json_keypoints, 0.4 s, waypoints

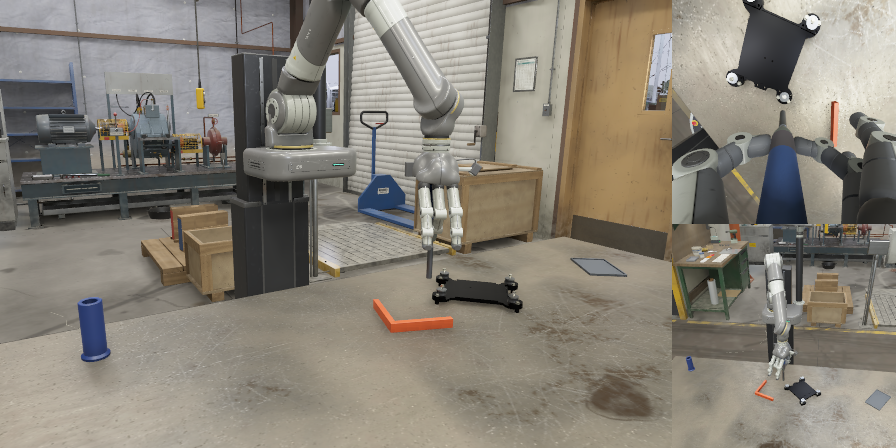R 547 100 171, 0 -1 -100, 87 -50 0, 23, tips 0 -26 158, 30 94 176, 0 20 160, -30 94 176. Base. Camera 1335 -644 426, -83 52 -22, 53 85 0
{"arm": {"points": [547.4, 100.8, 290.9, 528.9, 110.6, 170.8, 565.7, 89.4, 170.9], "thumb": [0.0, -25.9, 157.5], "index": [30.3, 94.1, 176.1], "middle": [0.0, 19.9, 160.0], "ring": [-30.3, 94.3, 176.3]}, "base": [0.0, 0.0, 0.000]}

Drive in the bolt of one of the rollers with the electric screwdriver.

{"arm": {"points": [546.1, 102.1, 291.5, 534.1, 108.8, 171.5, 558.1, 95.0, 171.5], "thumb": [0.0, -10.6, 150.1], "index": [30.3, 94.1, 176.0], "middle": [0.0, -4.9, 145.5], "ring": [-30.3, 94.2, 176.3]}, "base": [0.2, 0.0, 0.000]}
